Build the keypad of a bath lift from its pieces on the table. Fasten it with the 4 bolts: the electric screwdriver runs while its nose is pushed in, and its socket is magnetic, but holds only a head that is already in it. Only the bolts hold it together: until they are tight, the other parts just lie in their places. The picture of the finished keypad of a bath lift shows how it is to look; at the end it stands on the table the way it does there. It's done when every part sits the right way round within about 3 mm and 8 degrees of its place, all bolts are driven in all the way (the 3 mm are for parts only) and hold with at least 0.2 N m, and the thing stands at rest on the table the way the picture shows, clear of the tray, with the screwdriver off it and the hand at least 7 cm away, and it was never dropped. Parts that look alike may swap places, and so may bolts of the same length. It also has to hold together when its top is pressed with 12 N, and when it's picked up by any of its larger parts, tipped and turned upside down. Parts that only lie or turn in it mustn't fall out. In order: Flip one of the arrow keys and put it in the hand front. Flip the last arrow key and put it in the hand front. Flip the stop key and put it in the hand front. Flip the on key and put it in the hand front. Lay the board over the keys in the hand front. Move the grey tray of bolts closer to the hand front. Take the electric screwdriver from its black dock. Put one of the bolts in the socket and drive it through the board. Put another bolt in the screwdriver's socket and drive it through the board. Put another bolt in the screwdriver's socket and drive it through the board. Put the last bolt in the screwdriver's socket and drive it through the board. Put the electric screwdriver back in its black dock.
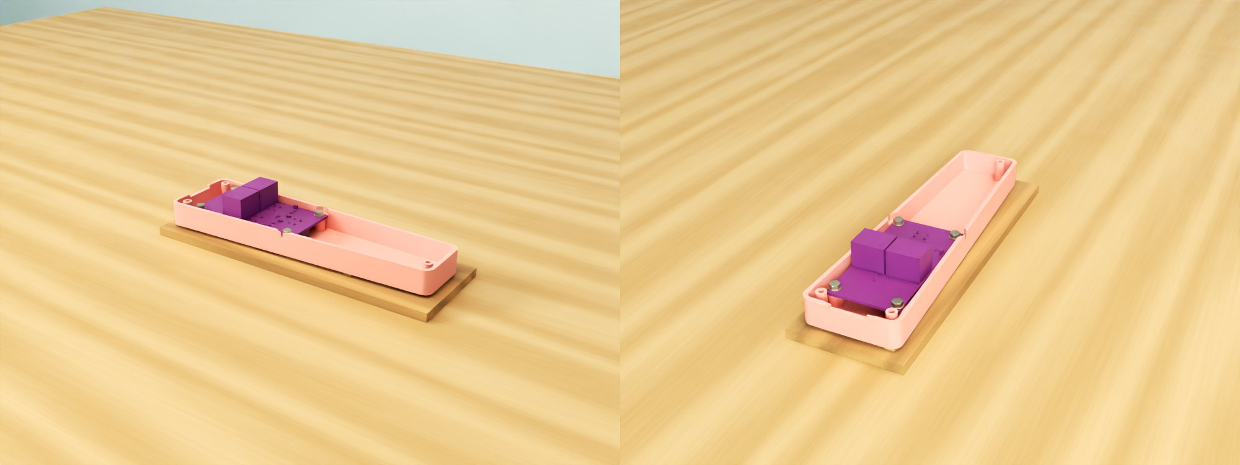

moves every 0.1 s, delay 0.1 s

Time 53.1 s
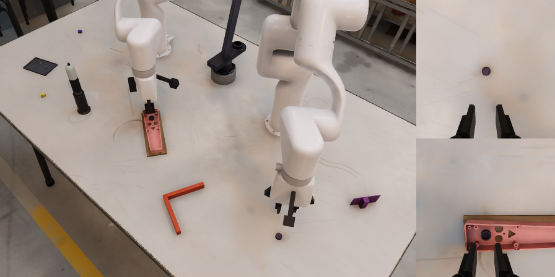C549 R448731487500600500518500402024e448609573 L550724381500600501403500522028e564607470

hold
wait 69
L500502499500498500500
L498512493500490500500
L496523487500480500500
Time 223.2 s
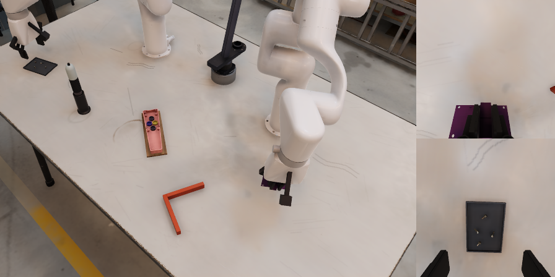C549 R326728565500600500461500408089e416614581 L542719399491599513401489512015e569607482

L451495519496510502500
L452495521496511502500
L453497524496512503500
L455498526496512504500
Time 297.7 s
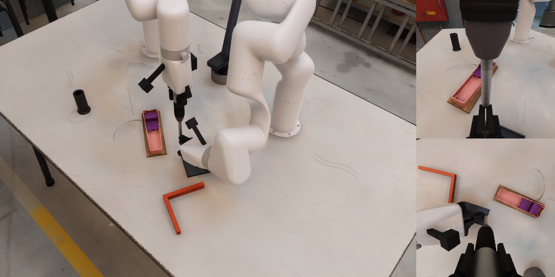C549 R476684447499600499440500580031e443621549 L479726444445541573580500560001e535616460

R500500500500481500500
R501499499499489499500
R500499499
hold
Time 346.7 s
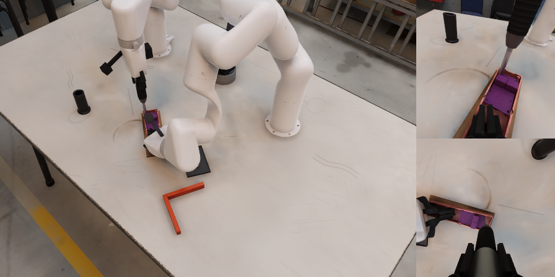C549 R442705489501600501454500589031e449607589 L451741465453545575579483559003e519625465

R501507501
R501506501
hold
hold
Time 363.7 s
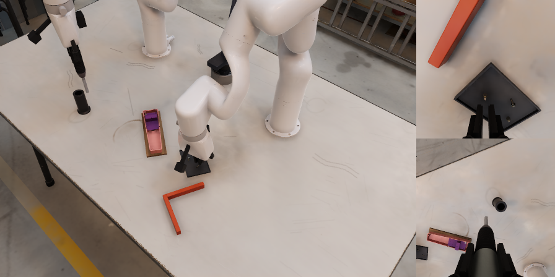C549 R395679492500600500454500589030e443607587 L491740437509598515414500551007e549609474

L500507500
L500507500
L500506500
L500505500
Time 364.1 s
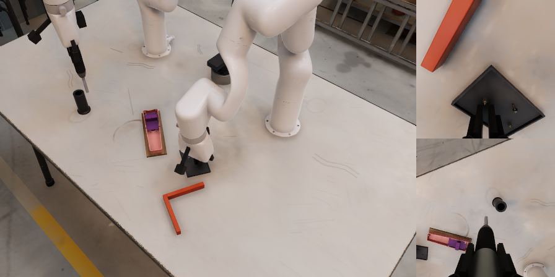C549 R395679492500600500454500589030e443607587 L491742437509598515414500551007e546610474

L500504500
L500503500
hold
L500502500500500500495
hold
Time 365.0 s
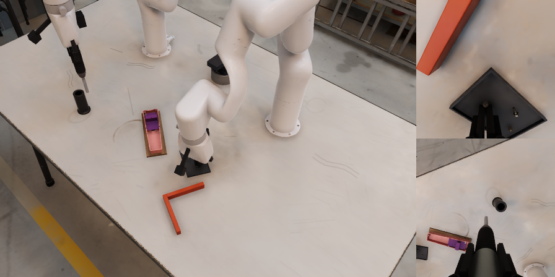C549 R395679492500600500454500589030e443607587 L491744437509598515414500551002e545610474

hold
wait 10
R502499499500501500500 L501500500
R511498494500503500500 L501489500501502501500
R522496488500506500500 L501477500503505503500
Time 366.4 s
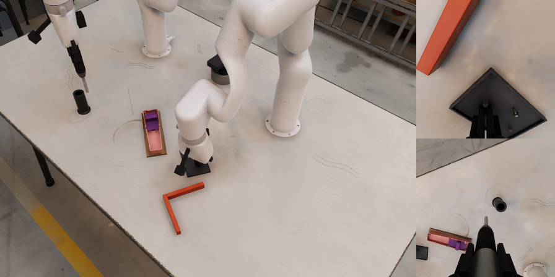C549 R396679492500600500455500589030e443607587 L491744437509598515414500551002e545610474

R534492482500509500500 L498474497507516511500
R540490478500511500500 L499482497512527518500
R546491475500512500500 L499489497514532523500
R546494475500512501500 L497493498512532525500
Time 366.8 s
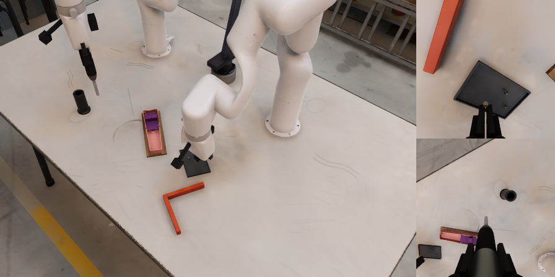C549 R408676485500600500466500594030e444607586 L491735436499597524429483568002e555608473

R546495475500512500500 L497494497510532527500
R546494475500512500500 L497494497508531529500
R545496476500513500500 L497494496506530531500
R545498477499512500500 L498494496505528532500e479505493
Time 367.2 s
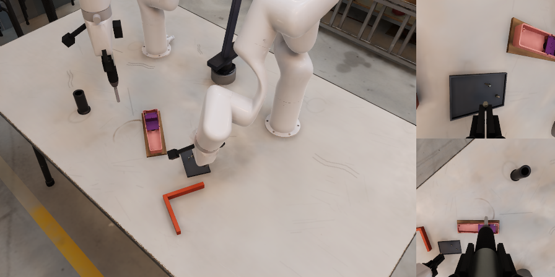C549 R427674474499600500483499599030e443608580 L490732435479588543478453586002e553608471

R545500476499512500500 L498494496503527533500
R545501475500512500500 L497494497501526535500
R546503475500512500500 L498494497500524536500
R546504476499512500500 L498494498499522538500
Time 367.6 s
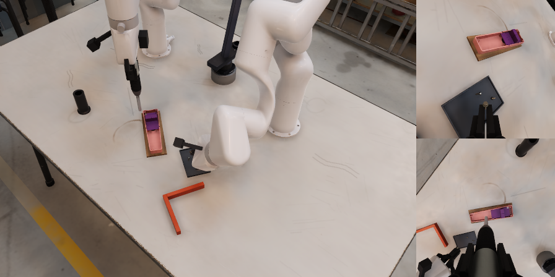C549 R448674462499600501504500600030e441611567 L489729434459569560542456579002e542612465

R544506476499512500500 L496493500498519538500
R542507476499512500500 L492494505497517537500
R539508479500511500500 L485496516498512528500
R532505483500509500500 L480498525499507517500
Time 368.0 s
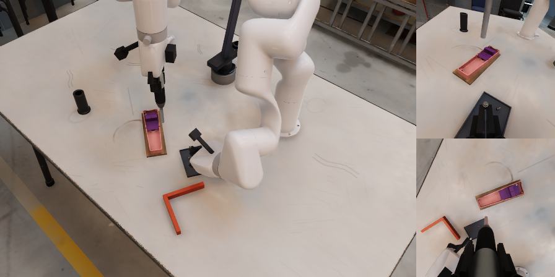C549 R465677453499600500520500598030e442616558 L487727434447548570574487566002e536616458

R524504486500507500500 L480500525499503508500
R517503490499505500500 L485500518499501503500
R508501495 L493500511
L497500505
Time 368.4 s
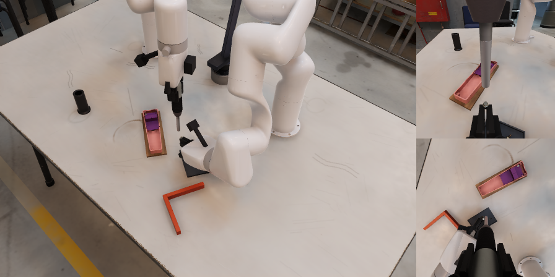C549 R476679447498600500531501595030e446621549 L479726444445540573580500560002e535617459

hold
hold
hold
R500499500
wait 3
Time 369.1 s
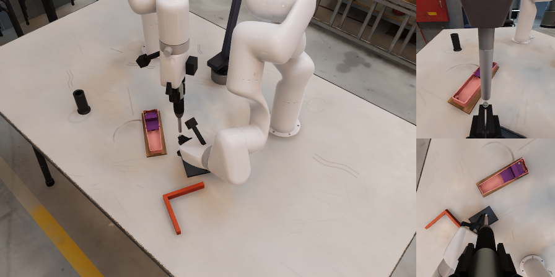C549 R476679447498600500531501595030e445621549 L478726444445540573580500560002e535617459

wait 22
R500500500
R500503500 L501500499500499500500
R500507500 L501500499500498500500
R500508500
R500507500
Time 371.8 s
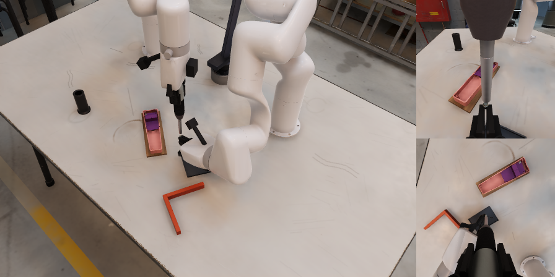C549 R476682447498600500531501595030e445621549 L479726444443540572579500562002e535616459

R500504500 L500499500
hold
R500501500
R500502501
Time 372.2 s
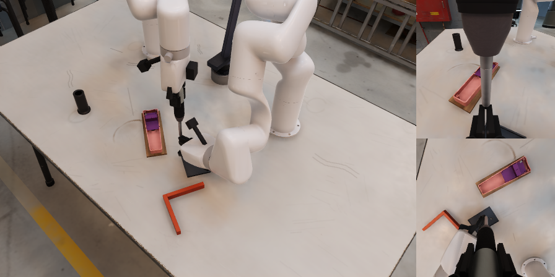C549 R476683447498600499531501595030e445621549 L479726444443540572579500562002e536616460

R500502501
hold
hold
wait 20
R500501500500498500500
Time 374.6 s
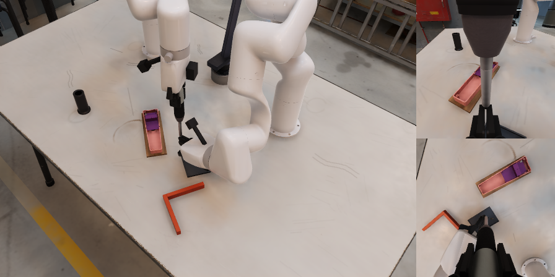C549 R476684447498600499531501595030e445621549 L479726444443541572579500562002e536616460

R500500500500495500500
R500500500500488500500
R500500500500481500500
R500500500500475500500
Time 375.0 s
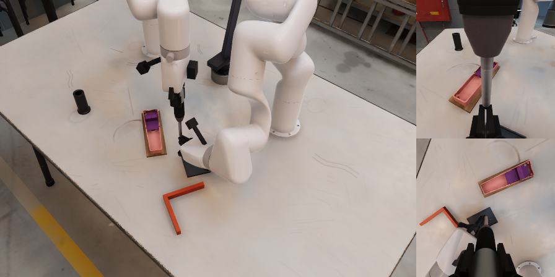C549 R476684447498600499518501598030e445621549 L479726444443541572579500562002e536616460

R500500500500471500500
R500500499500467500500
R500500499500465500500
R501500500500464500500
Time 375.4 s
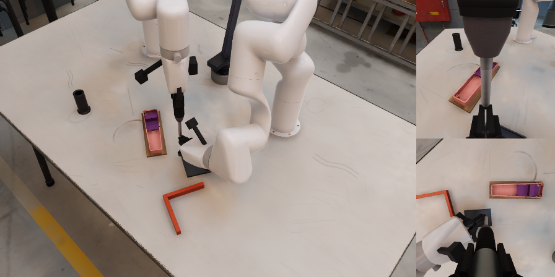C549 R476684447499600499475501597030e444621549 L479726444443540572579500562002e536616460

R500498500500466500500
R500498500500468500500
R500499500500470500500
R500499500501477500500
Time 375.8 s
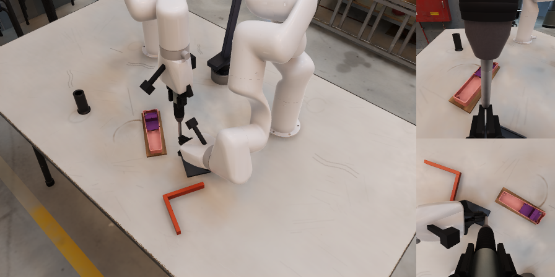C549 R476684447499600498432501573030e442621549 L479726444443540572579500562002e536616460

R501499500501485500500
R500499500500493499500
hold
hold
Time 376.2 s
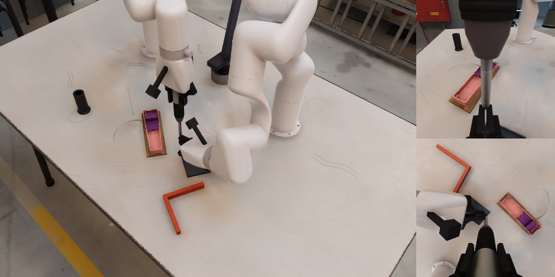C549 R476684447500600498419501559030e441621549 L479726444443540572579500562002e536616460

hold
hold
hold
hold
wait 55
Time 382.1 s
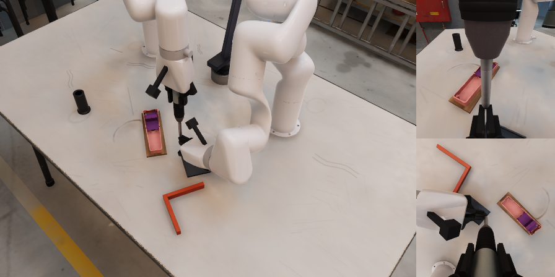C549 R476684447500600498419501559030e441621549 L479726444443540572579500562002e536616459

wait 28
R501497500 L500500500500500500514
L500500500500500500508
hold
L500501500
R498499500
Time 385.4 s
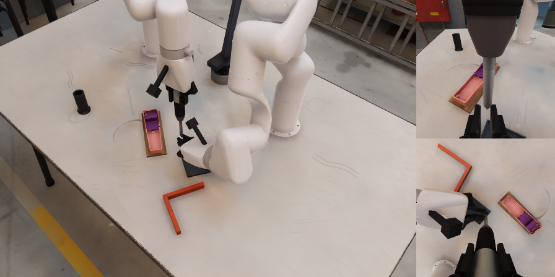C549 R477683447500600498419501559030e441621549 L479726444443540572579500562014e536616459

R498494500
R498486501
R494481508 L505502494
R486483518 L511504485500500500493e492506493
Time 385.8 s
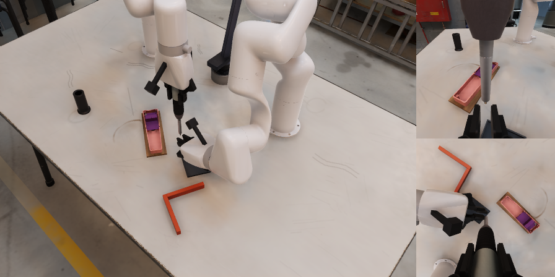C549 R476680447500600498419502559030e441621549 L479726444443540572579500562014e536616459

R478493525501501500500 L506503486500500498500
R474502529 L492500498499501495500
R474509531501501500500 L477498513499502493500
R473510532501501500500 L468496524498501492500
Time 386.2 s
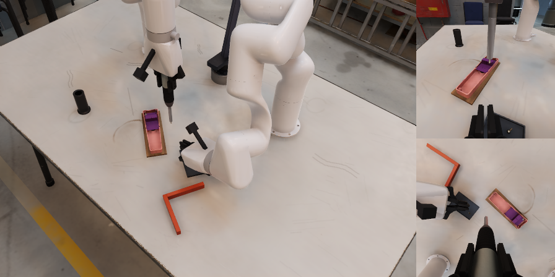C549 R467679458500600499420501559030e440614560 L479727441446543572579497561004e533618459

R473513531501502500500 L463496530498501491500
R474517530 L462497531498501491500
R481521523501501500500 L464501529498500492500
R487525515 L464505530498501493500
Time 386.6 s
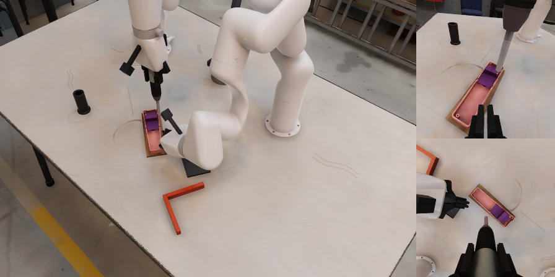C549 R457685471501600499421501561030e444609575 L464726453453551572579488560004e534615465

R493528508 L471512526499501494500
R497525501 L480518518499500495500
R501520499 L489520508499499497500e483509504
R501517500 L494518504
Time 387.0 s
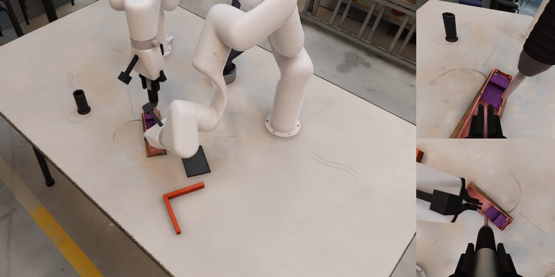C549 R454697474500600500421500561030e444609576 L452732463459556572579482559004e527618469

R501509500 L499513498
hold
hold
R500499500
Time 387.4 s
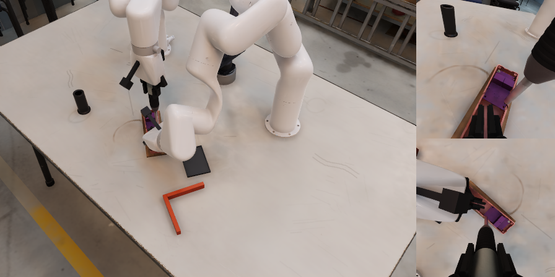C549 R454700474500600500421500561030e443609576 L452736463458556571578482559004e524620469

L501500500
hold
hold
hold
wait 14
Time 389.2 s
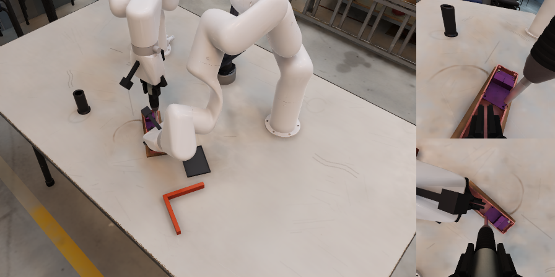C549 R454700474500600500421500561030e443609576 L452736463458556571578483560004e525620469

hold
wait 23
R500500499 L500502500
R501501499 L501505499
R501502499 L501506499
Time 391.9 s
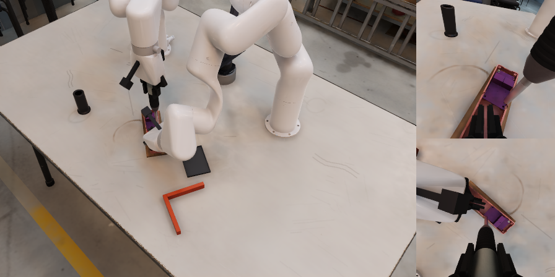C549 R454700473500600500421500561030e443609576 L452736463458556571578483560004e524620469

R501501499 L500505499
R500501499 L499505500
L500506500
L500505500
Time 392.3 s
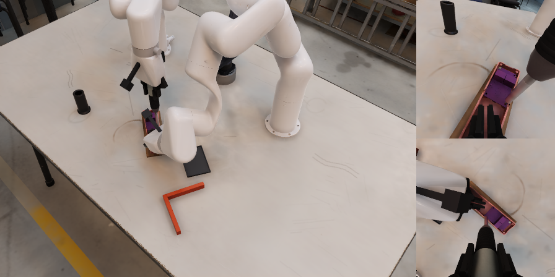C549 R455701473500600500421500561030e443609575 L452738462458556571578482560004e523621469

L501504500
L501504500
L500503500
L500503501
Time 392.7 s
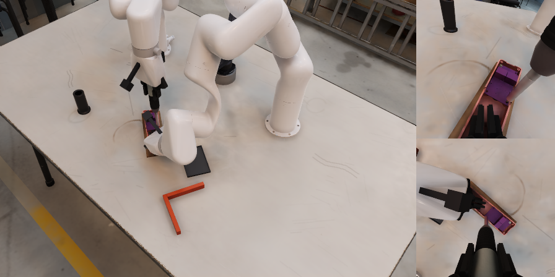C549 R454701473501600500421500561030e443609575 L452740462458556571578483560004e521622468

L500504501
hold
L501504501
hold
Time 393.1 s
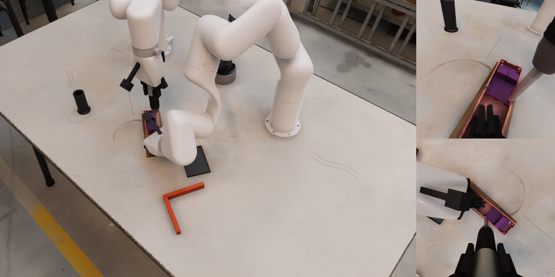C549 R454701473500600500421500561030e443609575 L452740462458556571578483560003e521623468

hold
hold
hold
hold
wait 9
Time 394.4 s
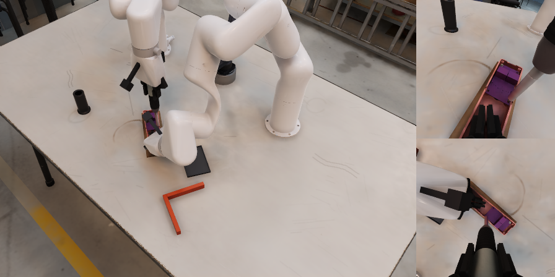C549 R454701473500600500421500561030e443609575 L452740462458556571578483560003e521623468

hold
hold
hold
hold
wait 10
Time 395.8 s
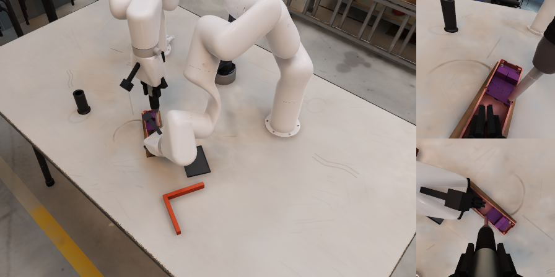C549 R454701473500600500421500561030e443609575 L452740462458556571578483560003e521623468

hold
hold
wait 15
R501500500
hold
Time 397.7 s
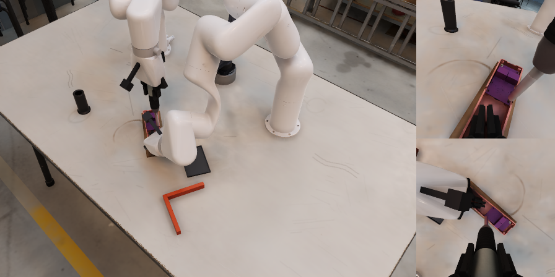C549 R454701473500600500421500561030e443609575 L452740462458556571578483560003e521623468

hold
hold
hold
hold
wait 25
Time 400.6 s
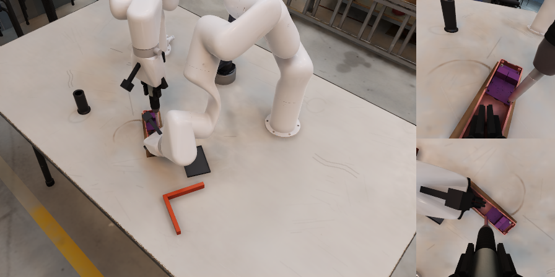C549 R455701473500600500421500561030e443609575 L452740462458556571578483560003e521623468

hold
hold
hold
hold
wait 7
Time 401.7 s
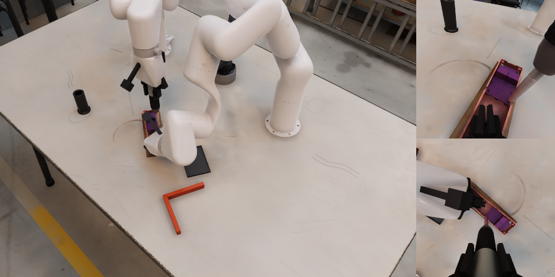C549 R455701473500600500421500561030e443609575 L452740462458556571578483560003e521623468

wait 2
R500500500
R500501500 L502505501
R500502500
R500502500
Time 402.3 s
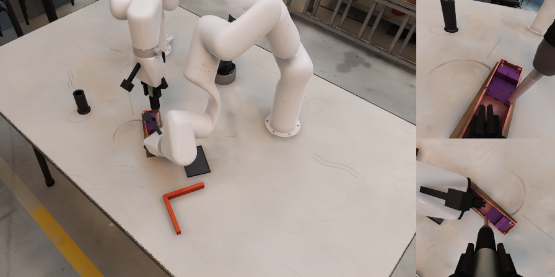C549 R455701473500600500421500561030e443609574 L452741462458556571579483560003e521623468

R500502500
hold
hold
hold
